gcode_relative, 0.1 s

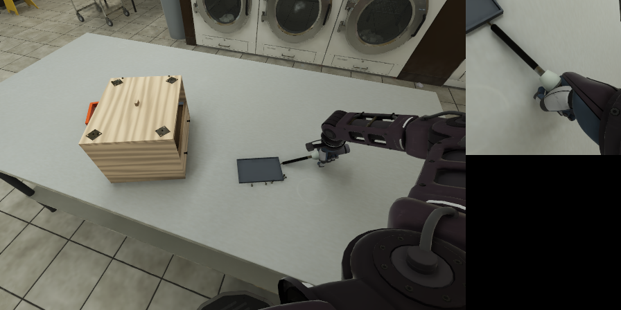R 366 -502 14, -52 -3 -85, 78 -41 -47, 0, tips 29 53 86, 16 30 59, 5 29 59, -7 25 55, -18 24 54. Base. Head -26 51. Camera 119 -37 619, 56 -27 -78, -44 -90 0

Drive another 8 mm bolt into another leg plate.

G4 P0
